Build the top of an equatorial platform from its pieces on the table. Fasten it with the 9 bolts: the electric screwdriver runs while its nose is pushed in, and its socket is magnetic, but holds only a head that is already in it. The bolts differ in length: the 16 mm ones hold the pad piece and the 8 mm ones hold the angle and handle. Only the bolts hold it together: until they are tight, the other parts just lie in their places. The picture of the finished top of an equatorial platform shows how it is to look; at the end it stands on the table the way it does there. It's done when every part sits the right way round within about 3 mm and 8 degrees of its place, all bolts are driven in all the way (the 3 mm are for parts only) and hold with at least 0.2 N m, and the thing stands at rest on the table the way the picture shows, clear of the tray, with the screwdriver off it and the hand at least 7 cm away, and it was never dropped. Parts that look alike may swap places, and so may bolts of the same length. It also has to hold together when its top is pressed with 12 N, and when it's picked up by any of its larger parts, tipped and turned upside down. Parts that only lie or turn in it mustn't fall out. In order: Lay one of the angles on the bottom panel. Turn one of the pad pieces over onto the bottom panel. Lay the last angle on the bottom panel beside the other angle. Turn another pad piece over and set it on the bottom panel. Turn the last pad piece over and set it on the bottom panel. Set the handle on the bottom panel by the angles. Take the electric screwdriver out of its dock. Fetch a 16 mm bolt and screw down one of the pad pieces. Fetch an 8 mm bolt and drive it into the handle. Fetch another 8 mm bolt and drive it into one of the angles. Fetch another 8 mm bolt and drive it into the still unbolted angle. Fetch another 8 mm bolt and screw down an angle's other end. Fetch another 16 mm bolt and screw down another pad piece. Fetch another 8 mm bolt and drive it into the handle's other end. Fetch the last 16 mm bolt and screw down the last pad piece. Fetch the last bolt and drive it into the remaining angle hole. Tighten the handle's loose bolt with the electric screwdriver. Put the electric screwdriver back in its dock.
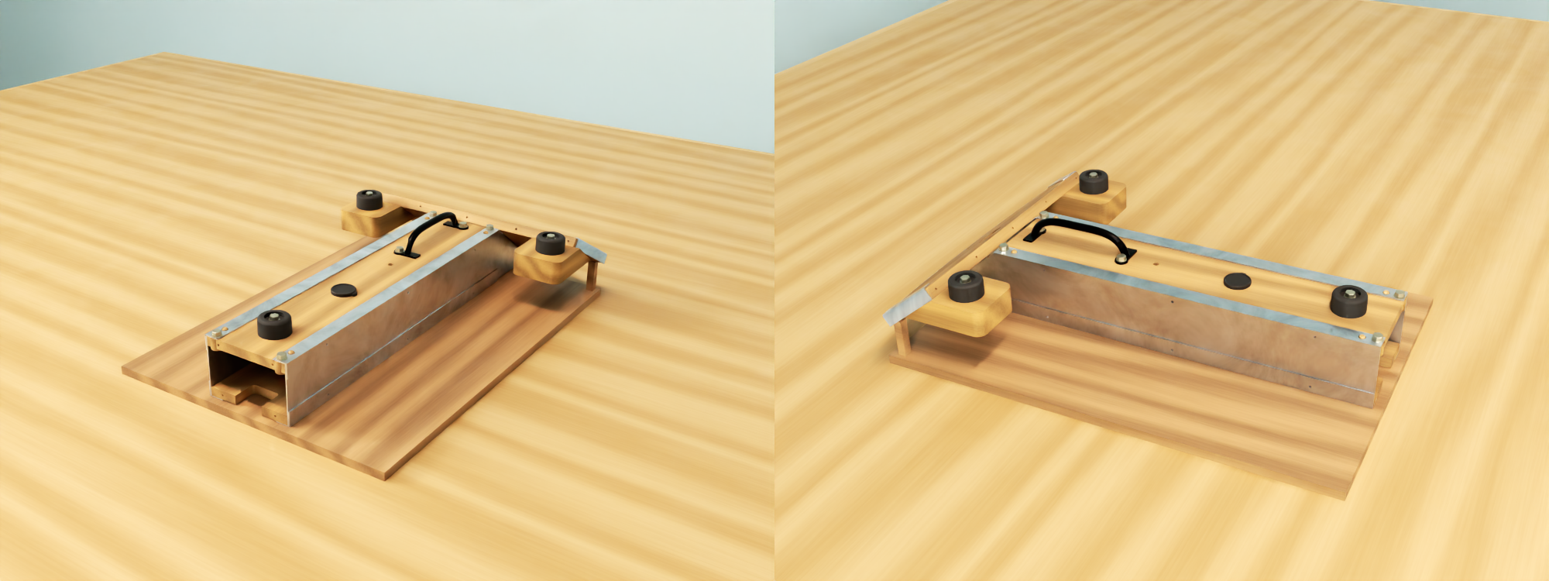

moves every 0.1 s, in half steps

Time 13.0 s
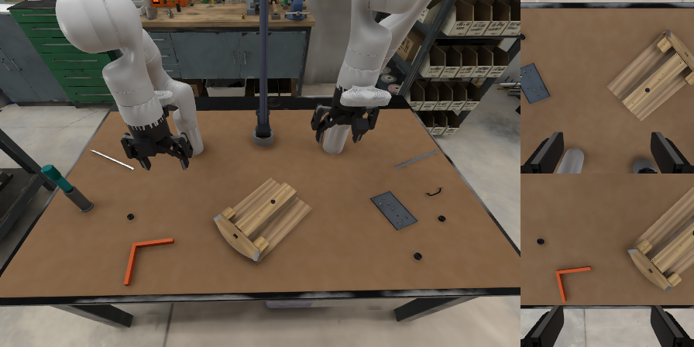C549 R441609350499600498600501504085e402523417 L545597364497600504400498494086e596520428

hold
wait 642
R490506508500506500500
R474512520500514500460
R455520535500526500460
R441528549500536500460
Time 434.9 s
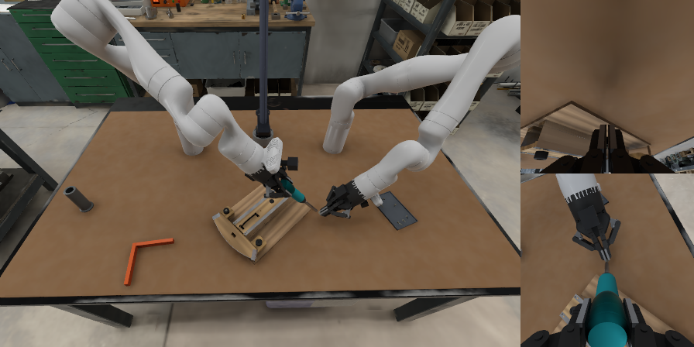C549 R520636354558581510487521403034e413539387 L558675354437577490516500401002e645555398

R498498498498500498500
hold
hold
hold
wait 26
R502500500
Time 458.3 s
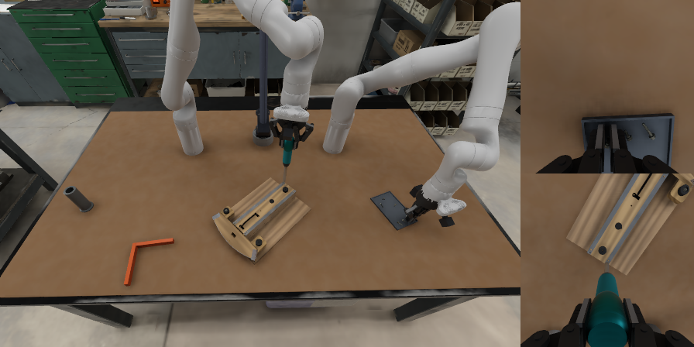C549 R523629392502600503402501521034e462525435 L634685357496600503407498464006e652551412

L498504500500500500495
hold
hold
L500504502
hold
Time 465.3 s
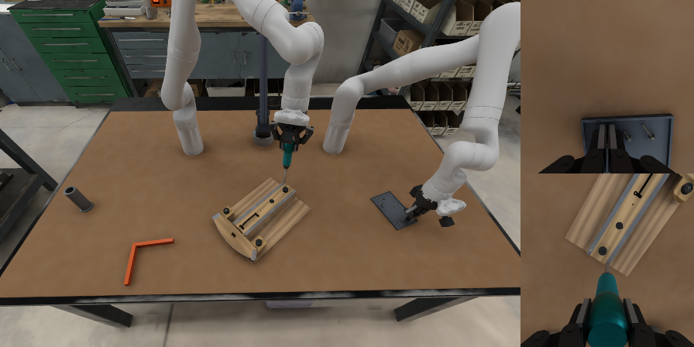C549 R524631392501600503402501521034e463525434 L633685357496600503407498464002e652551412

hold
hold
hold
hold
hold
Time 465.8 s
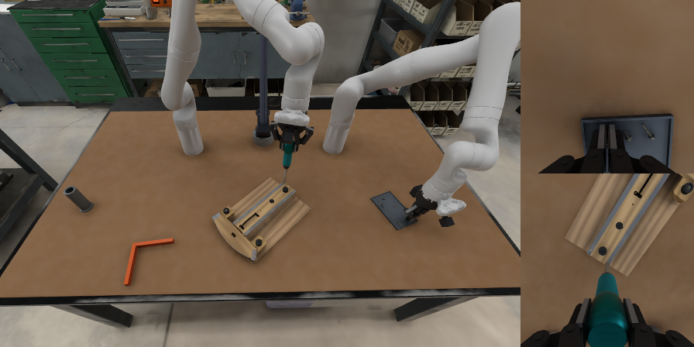C549 R524632392501600503402501521034e463525434 L633685357496600503407498464002e652551412

hold
hold
hold
hold
hold
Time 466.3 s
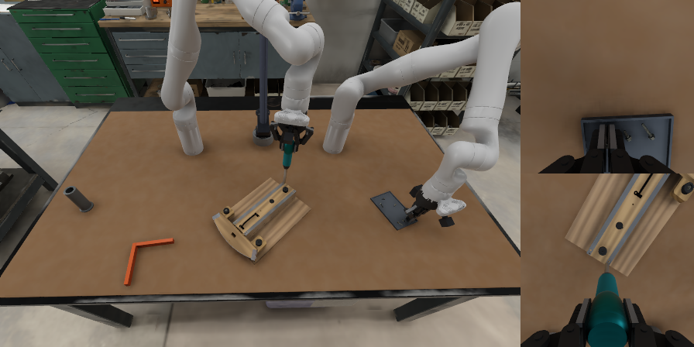C549 R524632392501600503402501521034e463525434 L633685357496600503407498464002e652551412

hold
hold
hold
hold
hold
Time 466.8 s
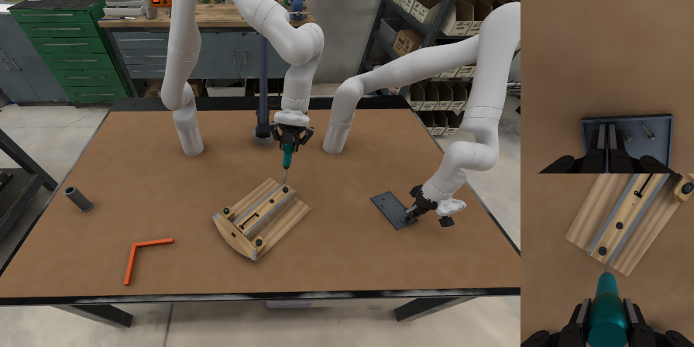C549 R524632392501600503402501520034e463525434 L633685357496600503407498464002e652551412

hold
hold
hold
hold
hold
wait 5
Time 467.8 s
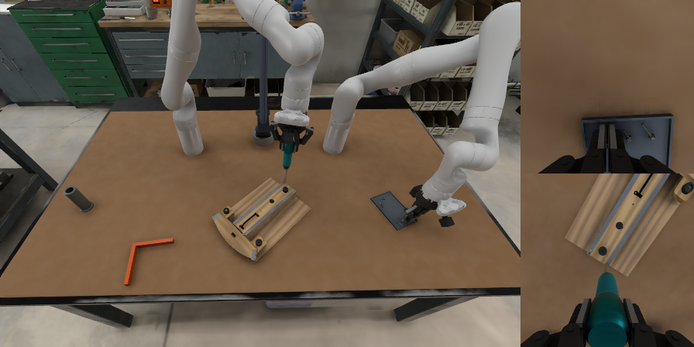C549 R524632392501600503402501520034e463525434 L634685357496600503407498464002e652551412

hold
hold
hold
hold
hold
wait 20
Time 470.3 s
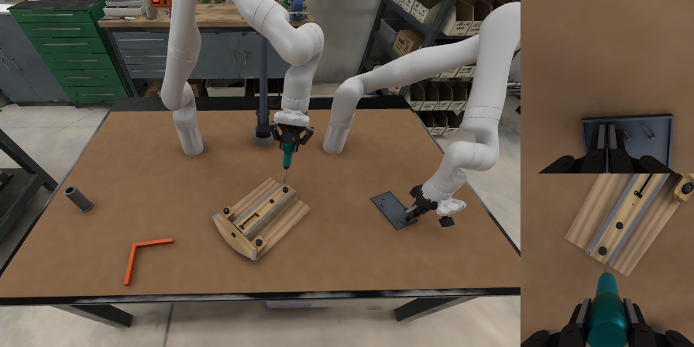C549 R524632392501600503402501521034e463525434 L634685357496600503407498464002e652551412

hold
hold
hold
hold
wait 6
L500500502
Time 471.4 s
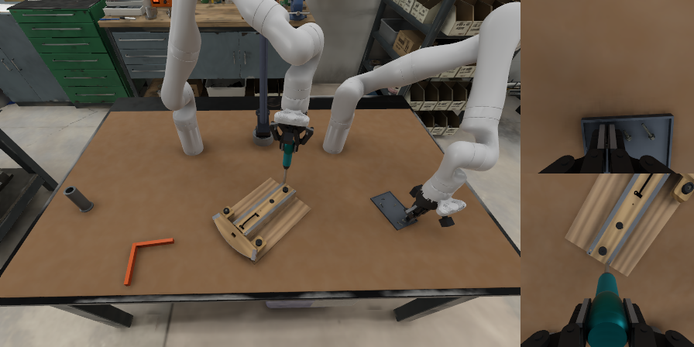C549 R524632392501600503402501521034e463525434 L634685357496600503407498464002e652551412

R500508500 L498484502
R500502502 L490466504504500502500
R500498510494500500500 L464458511514496508500
R500502518488500500500 L434464523526492516500
R500504528482500498500 L409480533536492521500
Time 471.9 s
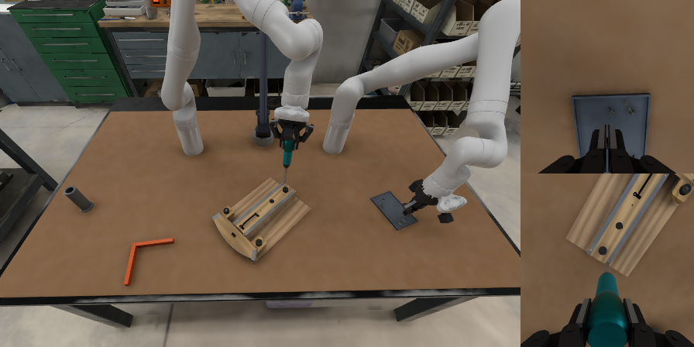C549 R524631394501600498402501520034e462524437 L627678360490599512408496461002e650550412

R501506532480502498500 L397494538542492525500
R501506540476500500500 L393502540546490525500
R501510542476500500500 L395500538546490525500
R499510540478500498500 L395502540546490525500
R501510534482500498500 L397502540546492523500
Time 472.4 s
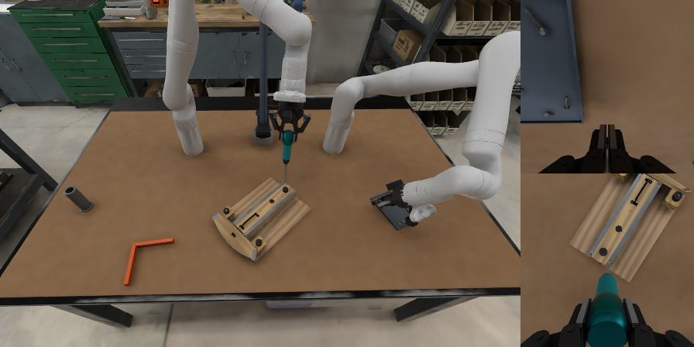C549 R524632404501597475402506520034e457521450 L601677368468583546413494451002e650564395

R500508528488498500500 L395500542548492521500
R500506518492498500500 L395498540548492521500
R500504512 L405500538544494519500
R500500508500500500500 L416500531538496517500
R500496506 L438500523528496514500
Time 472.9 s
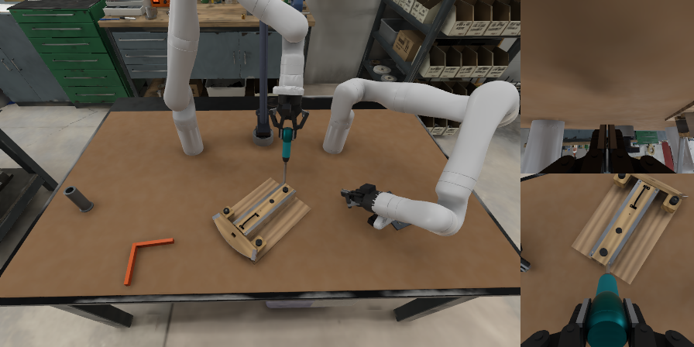C549 R524633409501594466402508519034e457521454 L576678377453552571417500444002e645585377

R500494504 L458500515518496508500
R500488502 L476500508510498506500
R500484500 L484500506506500504500
R500472500
R506462500498496500500 L498498502
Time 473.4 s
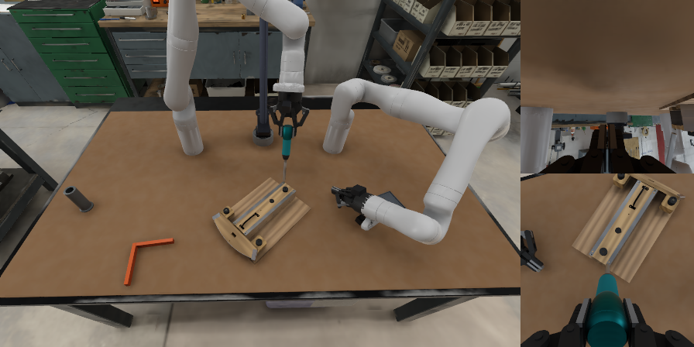C549 R524630409501595467402508519034e455521454 L569678379450543575418502443002e644591374

R526462498498484500500
R546476497500472502500
R558486493498462502500
R564492493496458502500
R570494491496458502500
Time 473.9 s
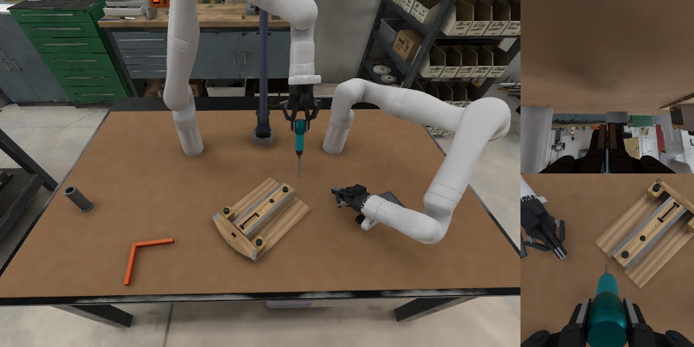C549 R536624408508594467400506493034e458521452 L569678380450543575418502443002e644591374

R572496493496458502500
R570496491494456500500
R568496493494458500500
R560500491494464500500
R548506493494472500500
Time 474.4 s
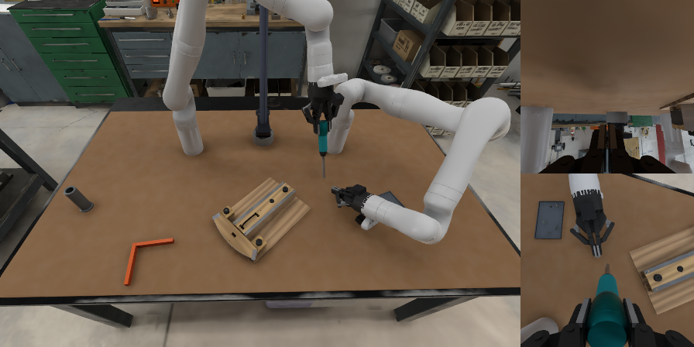C549 R554624406518593468410503456034e466525448 L569678380450543575418502443002e644591374

R530516492496482500500
R516520492
R506518492
R504510496
hold
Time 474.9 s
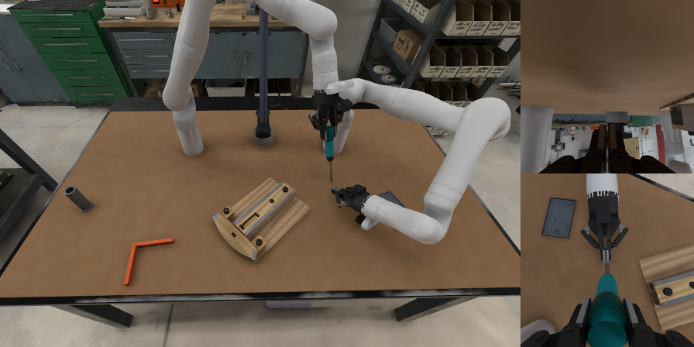C549 R559628404521593468414502449034e470527446 L569678380450543575418502443002e644591374

hold
hold
hold
hold
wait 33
L500500500498500498500
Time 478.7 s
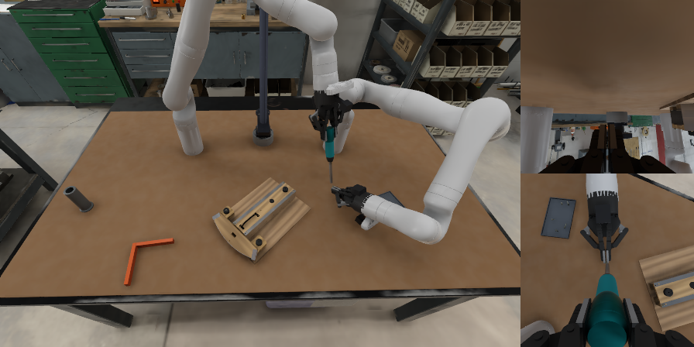C549 R559629404520593468414502449034e470527446 L569678380450543575418502443002e644591374

R502500500 L500500500494500496500
R506506496 L500500500492500496500
R508514494 L500500500494500496500
R506514492 L502500500496500496500
R506510494
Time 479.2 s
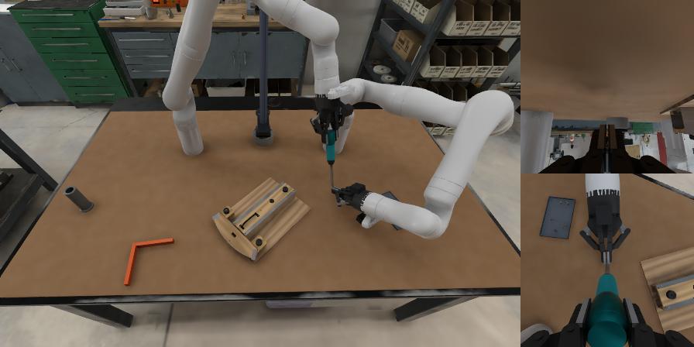C549 R560631403520593468414502449034e472528446 L569678380451549573418502443002e643587375

R504506496
R502506498498494500500
R500504498492470508500e494500476
R500502498488446518500e491500450
R500500498486436522500e489504436
